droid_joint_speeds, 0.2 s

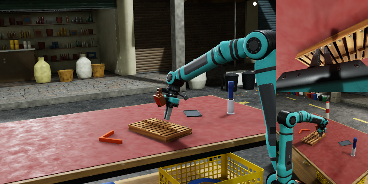R joints -7 9 106 18 61 -83, 720 138 55, 5 29 -96, -99 16 0, 14. Base. Camera -666 1140 532, 85 -50 -19, -52 -85 -5

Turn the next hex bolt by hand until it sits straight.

[0.02, 0.04, 0.01, 0.06, 0.02, -0.25, 0.87, 0.000, 0.000, 0.00]
